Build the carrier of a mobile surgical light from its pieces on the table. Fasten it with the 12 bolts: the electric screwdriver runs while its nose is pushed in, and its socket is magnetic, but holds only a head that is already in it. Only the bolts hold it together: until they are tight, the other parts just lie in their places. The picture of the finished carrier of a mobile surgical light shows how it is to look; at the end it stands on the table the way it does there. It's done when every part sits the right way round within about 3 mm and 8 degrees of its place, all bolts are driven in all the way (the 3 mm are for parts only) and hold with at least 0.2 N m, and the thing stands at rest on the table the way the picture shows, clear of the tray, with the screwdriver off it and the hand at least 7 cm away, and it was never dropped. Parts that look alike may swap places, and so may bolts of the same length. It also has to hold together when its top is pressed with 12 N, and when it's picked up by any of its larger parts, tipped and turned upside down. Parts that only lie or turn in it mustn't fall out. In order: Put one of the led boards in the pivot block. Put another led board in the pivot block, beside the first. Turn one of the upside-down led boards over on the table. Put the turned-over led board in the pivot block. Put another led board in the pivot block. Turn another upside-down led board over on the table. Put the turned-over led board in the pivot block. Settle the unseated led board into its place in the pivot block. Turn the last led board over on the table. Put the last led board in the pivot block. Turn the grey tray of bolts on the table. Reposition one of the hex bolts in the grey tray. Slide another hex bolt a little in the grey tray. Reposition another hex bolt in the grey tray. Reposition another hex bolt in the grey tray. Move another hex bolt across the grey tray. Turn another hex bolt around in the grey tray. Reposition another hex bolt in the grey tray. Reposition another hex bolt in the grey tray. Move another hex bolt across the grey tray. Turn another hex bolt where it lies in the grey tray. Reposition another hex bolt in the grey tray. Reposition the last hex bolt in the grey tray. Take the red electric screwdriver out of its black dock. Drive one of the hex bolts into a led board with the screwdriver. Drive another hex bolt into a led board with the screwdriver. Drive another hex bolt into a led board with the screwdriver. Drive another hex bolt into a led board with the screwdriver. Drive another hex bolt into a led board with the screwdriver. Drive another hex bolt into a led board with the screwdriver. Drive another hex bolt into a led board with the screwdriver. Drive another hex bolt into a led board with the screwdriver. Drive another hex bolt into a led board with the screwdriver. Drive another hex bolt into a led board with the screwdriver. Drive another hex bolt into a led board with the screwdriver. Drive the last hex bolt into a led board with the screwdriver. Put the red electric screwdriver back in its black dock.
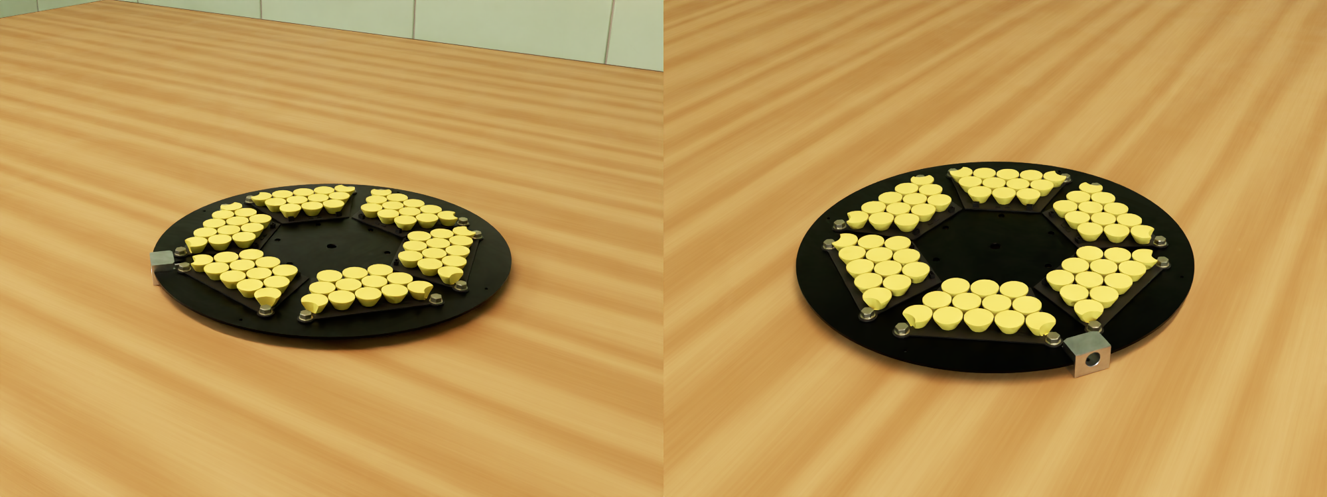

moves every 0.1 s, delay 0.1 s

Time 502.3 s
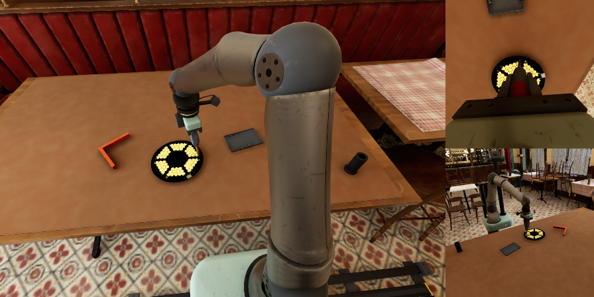C551 R474635374500600506535506406030e523531310

R502500488514500502500
R502501487515499501500
R502502487515499501500
R502503488513500501500
R501503490510500501500
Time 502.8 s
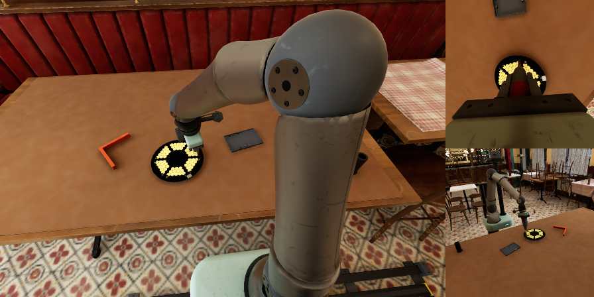C551 R475636368496594533534532412030e522525295

R500502493506499501500
R500498496503500501500
R500492498
R500489499
R501488500
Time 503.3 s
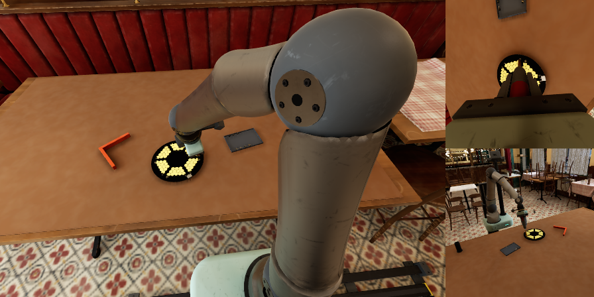C551 R475634365495592539534538414030e523523290

R501490500
hold
hold
R500499500
hold
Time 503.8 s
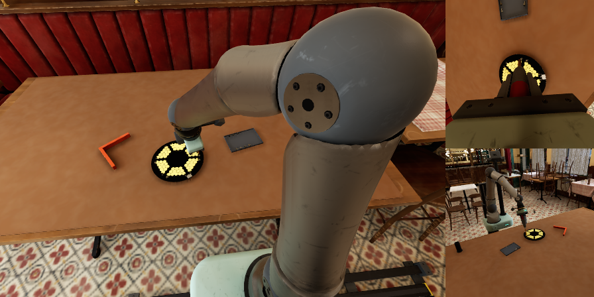C551 R475631365495592539534538414030e524523288

hold
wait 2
R500494500501500499500
R500486501501502497500
R502488505500505492500
R504495509499508487500
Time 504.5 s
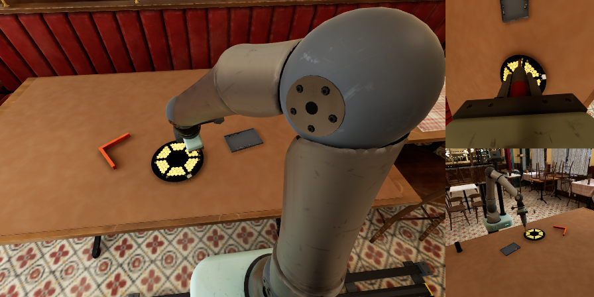C551 R475627366500592540534538414030e523523288

R505501512500509485500
R506503513500510485500
R507505513499510485500
R507506513499510485500
R507506514499509485500
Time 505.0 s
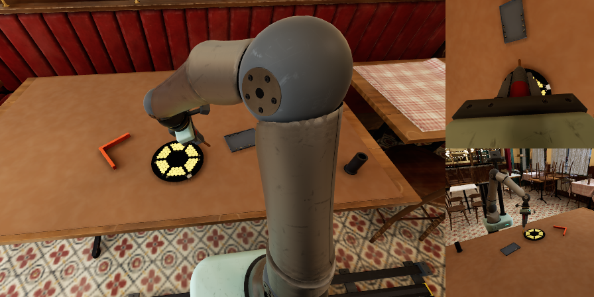C551 R478629372532588535526527407030e513529302

R507507516498509485500
R508508516497510485500
R509508516497510484500
R510509517497509485500
R511510517497509485500
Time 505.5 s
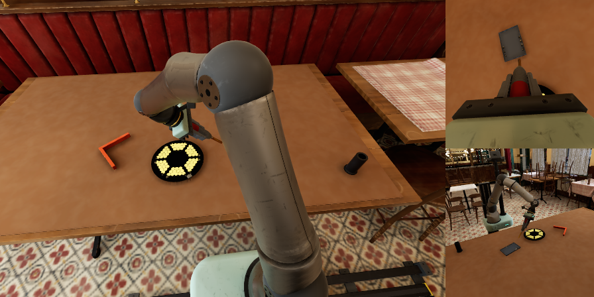C551 R483633381562575522515516402030e500543318

R512510518497509485500
R512510518496509485500
R514511519496509485500
R515512520496509485500
R516514519495509486500
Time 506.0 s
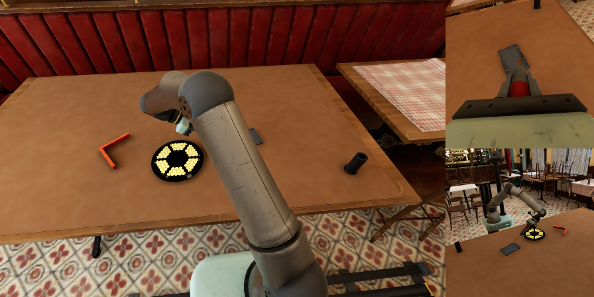C551 R490639392583555503500506400030e490563332

R516516519495509486500
R512518514497506490500
R505519506499503495500
R502512501
R500505500
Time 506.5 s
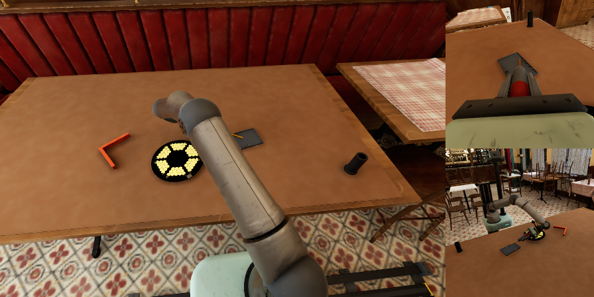C551 R495649399591539490488501401030e486581341

hold
hold
hold
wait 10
R503501498
R510502492499500500500
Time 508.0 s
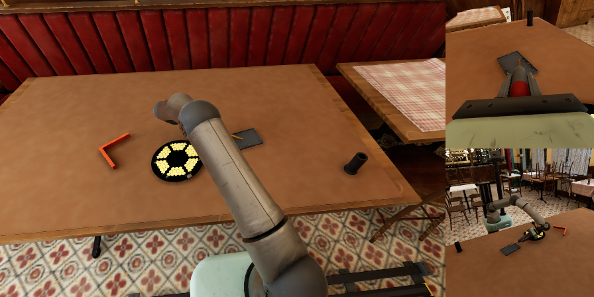C551 R496649399591539490489501401030e487580341

R514505489
R511508491
R509509495
R510504499
R511500502
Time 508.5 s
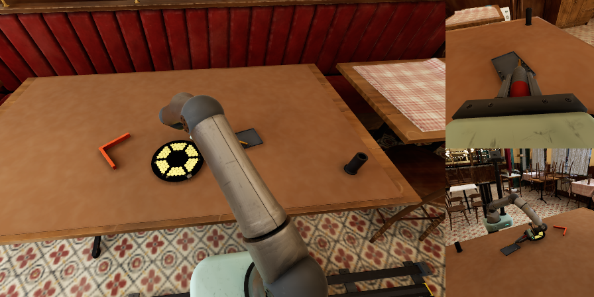C551 R502653395591539490489501401030e489577340

R511499504
R512500504
R512500504
R512499504
R511499504e508498504
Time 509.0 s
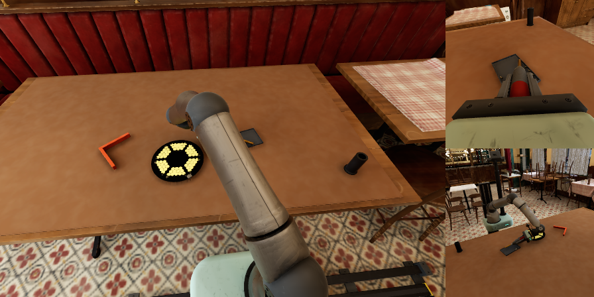C551 R508653397591539490489500401030e492575341

R511499504
R512499504
R509500502500498500500
R502500496500495500500
R497500492501492499500
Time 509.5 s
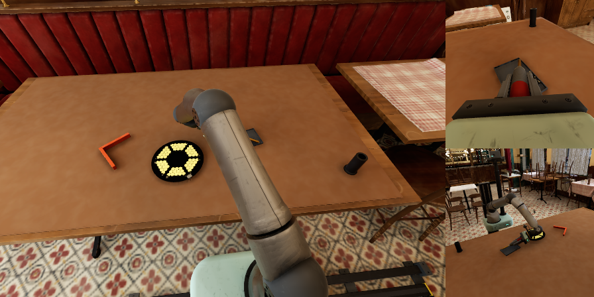C551 R514653398591540492491500400030e495573342

R498501490500491499500
R500502492500493500500
R500502495
R501501499499500501500
R505501501
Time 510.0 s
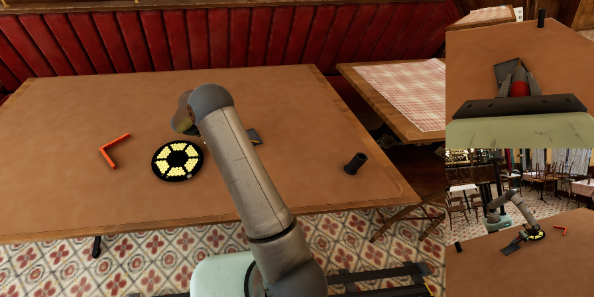C551 R513654395592538503503501400030e493569338

R507501501
R506502500
R506503500
R507504500
R507504500
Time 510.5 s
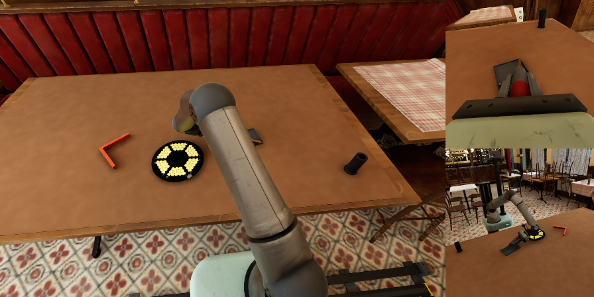C551 R516654395592538503503501400030e494569339

hold
hold
hold
hold
hold
